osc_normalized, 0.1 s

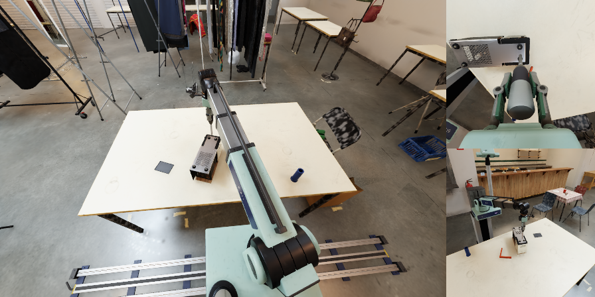R 730 178 1116, 1 0 -100, 94 -34 1, 34. Base. Camera 31 164 1678, 62 -6 -78, -9 -100 0

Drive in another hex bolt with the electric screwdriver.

[-0.014, -0.041, -0.010, 0.000, 0.000, 0.000, 1.00, 0.000, 0.000, 0.000]
